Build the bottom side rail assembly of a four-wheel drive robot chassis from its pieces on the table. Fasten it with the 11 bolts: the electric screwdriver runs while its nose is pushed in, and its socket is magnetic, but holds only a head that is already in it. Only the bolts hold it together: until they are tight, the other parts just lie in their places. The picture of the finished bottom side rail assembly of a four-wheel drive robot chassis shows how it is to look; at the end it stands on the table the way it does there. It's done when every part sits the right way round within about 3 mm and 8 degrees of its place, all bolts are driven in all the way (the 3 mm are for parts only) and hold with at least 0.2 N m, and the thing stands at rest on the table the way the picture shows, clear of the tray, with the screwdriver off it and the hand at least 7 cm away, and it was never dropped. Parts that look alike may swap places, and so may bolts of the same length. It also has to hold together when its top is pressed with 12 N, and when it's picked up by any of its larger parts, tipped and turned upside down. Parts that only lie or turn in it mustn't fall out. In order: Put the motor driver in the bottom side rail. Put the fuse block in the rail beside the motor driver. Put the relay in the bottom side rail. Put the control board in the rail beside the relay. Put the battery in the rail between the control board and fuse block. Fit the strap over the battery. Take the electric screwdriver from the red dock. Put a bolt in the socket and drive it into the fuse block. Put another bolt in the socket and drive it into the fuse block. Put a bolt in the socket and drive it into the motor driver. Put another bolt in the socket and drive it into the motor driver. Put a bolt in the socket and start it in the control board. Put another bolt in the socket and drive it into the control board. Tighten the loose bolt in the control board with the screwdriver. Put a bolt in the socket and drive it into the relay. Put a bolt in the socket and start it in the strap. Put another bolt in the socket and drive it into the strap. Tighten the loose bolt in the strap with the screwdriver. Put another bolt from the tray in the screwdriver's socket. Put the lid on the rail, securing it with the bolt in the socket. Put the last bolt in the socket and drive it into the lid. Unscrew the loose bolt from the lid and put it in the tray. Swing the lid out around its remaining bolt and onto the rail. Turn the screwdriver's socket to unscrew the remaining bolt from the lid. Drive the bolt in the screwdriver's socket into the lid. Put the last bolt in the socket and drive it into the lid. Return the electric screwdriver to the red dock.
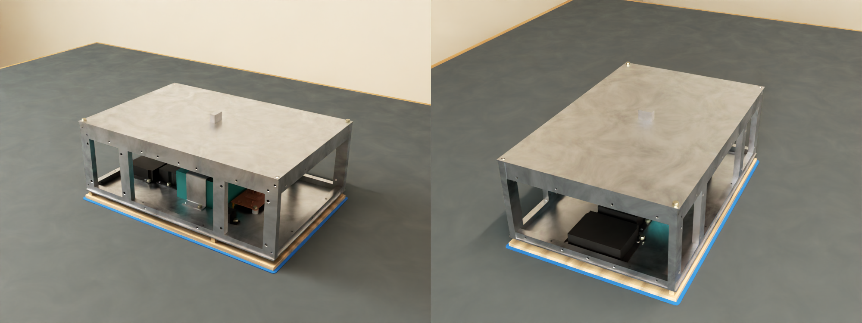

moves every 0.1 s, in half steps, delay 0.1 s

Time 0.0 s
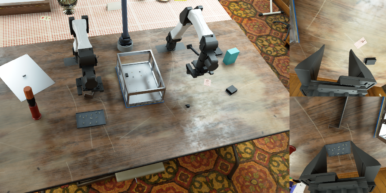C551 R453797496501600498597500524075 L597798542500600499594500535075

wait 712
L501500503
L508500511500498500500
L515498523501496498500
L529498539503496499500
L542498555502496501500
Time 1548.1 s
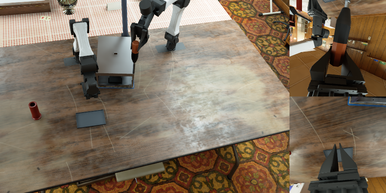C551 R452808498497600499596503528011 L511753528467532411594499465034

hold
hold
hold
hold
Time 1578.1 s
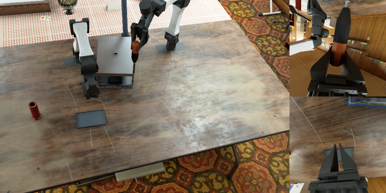C551 R452808498497600499596503528011 L511753528468532411594499466034

hold
hold
hold
hold
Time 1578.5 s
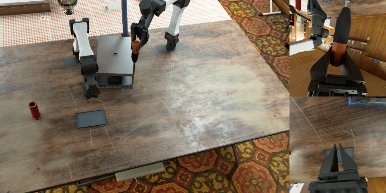C551 R452808498497600499596503528011 L511753528468532411594499466034

hold
hold
hold
hold
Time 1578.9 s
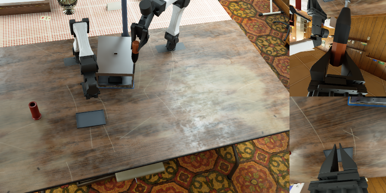C551 R452808498497600499596503528011 L511753528468532411594499466034

hold
hold
hold
hold
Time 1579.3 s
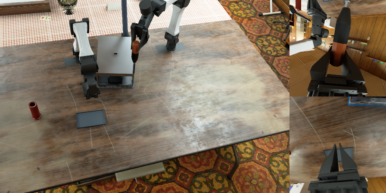C551 R452808498497600499596503528011 L511753528468532411594499466034

hold
hold
hold
hold
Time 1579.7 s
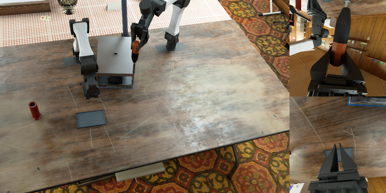C551 R452808498497600499596503528011 L511753528468532411594499466034

hold
hold
hold
hold
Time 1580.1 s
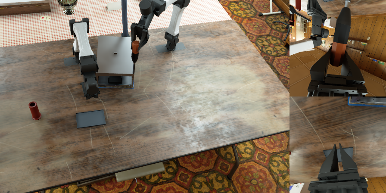C551 R452808498497600499596503528011 L511753528468532411594499466034

hold
hold
hold
hold
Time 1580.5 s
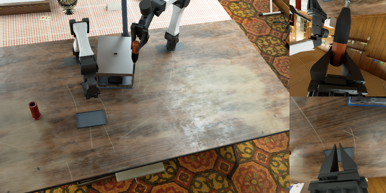C551 R452808498497600499596503528011 L511753528468532411594499466034

hold
hold
hold
hold
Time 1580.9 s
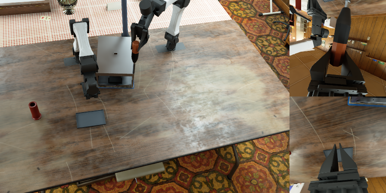C551 R452808498497600499596503528011 L511753528468532411594499466034

hold
L483426480
L483422480472500520500
L484418478471500521500
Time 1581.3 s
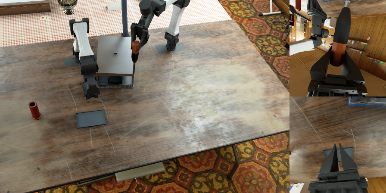C551 R452808498497600499596503528011 L511753527468532411594499466034

L482414478469500522500
L481408475468500524500
L480404474464500527500
L480398474
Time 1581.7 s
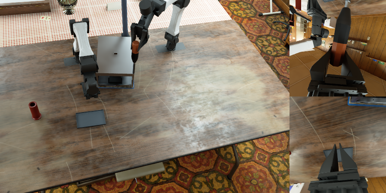C551 R452808498497600499596503528011 L511753527468532411594499466034

L480392474463500528500
L480388474461500529500
L480388472
L479388471460500531500
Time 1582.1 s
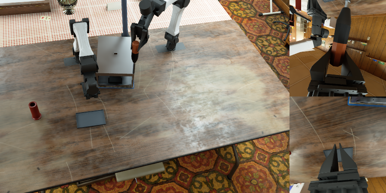C551 R452808498497600499596503528011 L511753527468532411594499466034

hold
hold
hold
hold
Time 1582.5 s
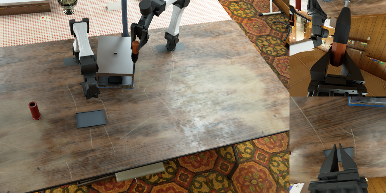C551 R452808498497600499596503528011 L511753527468532411594499466034

hold
hold
hold
hold
